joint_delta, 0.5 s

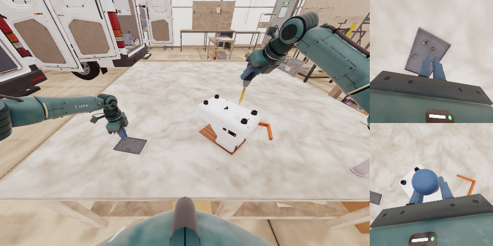R joints 91 43 -64 78 71 -81 19, 647 -269 341, 60 13 -79, 21 -98 0, 36. L joints 95 40 -120 66 -73 66 114, 565 320 53, 0 -3 -100, 100 3 0, 10. Torso joints 347. Base. Head 0 40. Camera 115 0 524, 77 0 -64, 0 -100 0

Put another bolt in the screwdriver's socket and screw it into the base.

R501500501500501498500490 L480489494490487483504501 B500500500
